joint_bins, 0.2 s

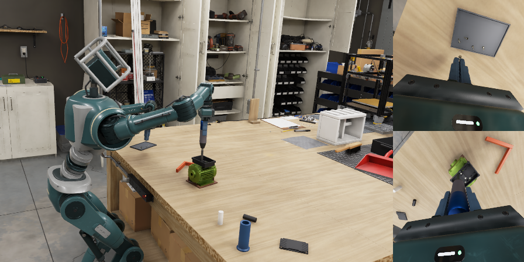R joints 116 36 -102 84 -70 96 -113, 506 -194 274, 1 0 -100, 35 94 0, 35. L joints 49 57 -44 100 -114 109 147, 442 366 79, -5 12 -99, 90 44 1, 2. Torso joints 318. Base. Camera -424 -1723 795, 48 83 -28, 87 -49 6

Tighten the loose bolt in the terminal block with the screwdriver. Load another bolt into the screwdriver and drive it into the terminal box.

128 128 128 128 128 128 128 0 166 121 76 134 129 125 101 0 128 128 128 128
